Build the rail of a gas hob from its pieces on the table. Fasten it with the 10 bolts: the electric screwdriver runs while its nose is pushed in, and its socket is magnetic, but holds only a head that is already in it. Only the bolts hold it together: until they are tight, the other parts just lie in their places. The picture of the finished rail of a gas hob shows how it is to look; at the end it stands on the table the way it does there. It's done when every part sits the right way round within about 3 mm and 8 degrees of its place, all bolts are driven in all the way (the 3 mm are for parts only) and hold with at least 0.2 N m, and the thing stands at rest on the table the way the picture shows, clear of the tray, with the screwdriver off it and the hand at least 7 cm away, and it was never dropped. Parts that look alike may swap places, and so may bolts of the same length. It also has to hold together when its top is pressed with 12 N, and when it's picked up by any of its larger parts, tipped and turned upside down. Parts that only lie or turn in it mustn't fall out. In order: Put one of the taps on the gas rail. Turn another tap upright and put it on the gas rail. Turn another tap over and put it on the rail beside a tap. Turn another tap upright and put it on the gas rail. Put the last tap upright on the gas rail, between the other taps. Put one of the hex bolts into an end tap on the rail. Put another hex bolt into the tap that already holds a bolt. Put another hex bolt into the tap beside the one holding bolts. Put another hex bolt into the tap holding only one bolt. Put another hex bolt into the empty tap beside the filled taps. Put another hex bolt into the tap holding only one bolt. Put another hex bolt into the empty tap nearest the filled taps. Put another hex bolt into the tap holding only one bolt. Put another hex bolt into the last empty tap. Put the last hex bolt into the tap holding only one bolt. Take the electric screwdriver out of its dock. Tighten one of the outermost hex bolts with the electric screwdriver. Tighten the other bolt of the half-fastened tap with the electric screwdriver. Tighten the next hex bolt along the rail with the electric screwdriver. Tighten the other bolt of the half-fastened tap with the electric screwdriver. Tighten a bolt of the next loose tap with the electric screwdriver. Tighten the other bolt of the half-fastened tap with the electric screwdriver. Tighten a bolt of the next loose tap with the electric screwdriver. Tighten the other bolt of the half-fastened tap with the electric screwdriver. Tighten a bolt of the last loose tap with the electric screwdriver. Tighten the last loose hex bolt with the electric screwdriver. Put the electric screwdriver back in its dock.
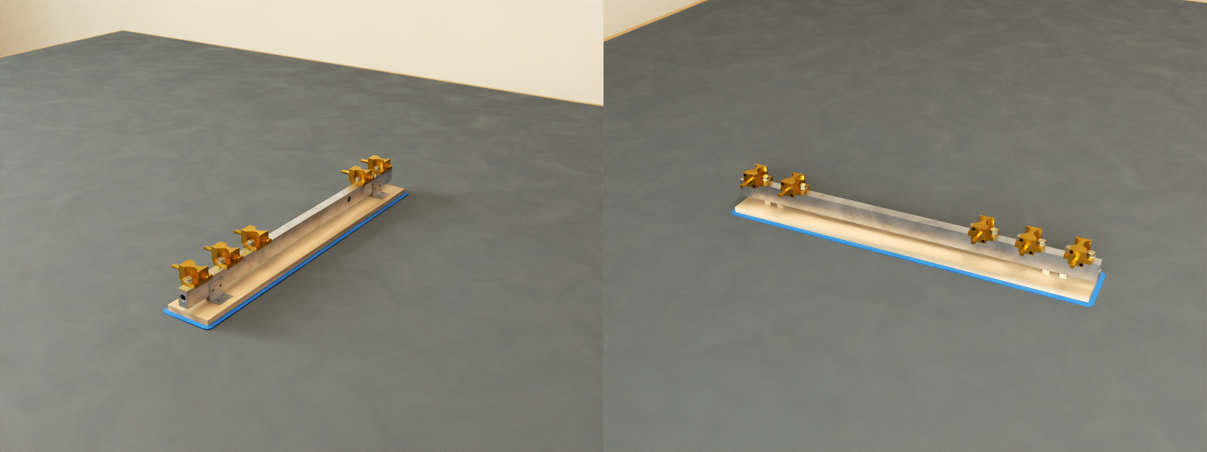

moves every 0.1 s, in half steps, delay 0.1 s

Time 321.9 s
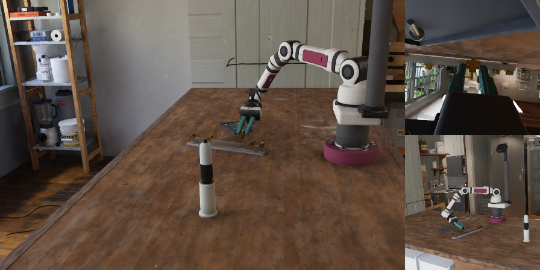C518 R538625623466539414593500463021

R502504506
R503504505
R503504505
R502504503
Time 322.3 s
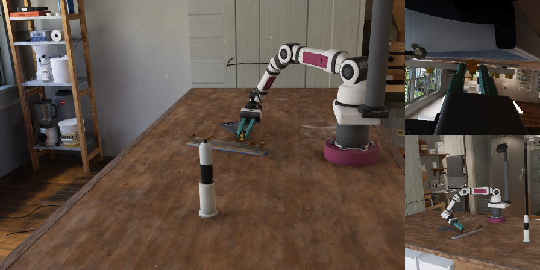C518 R538627624466539415593500463021

R500504504
R500506504
hold
R499504503
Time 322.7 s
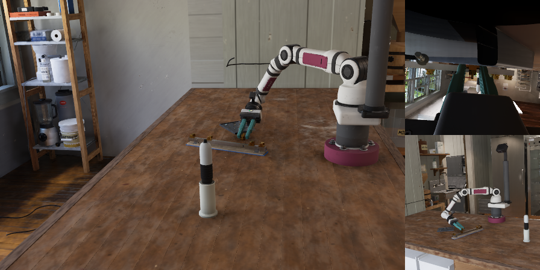C518 R538627624466539415593500463021

R499504503
R499504503
hold
R500502500
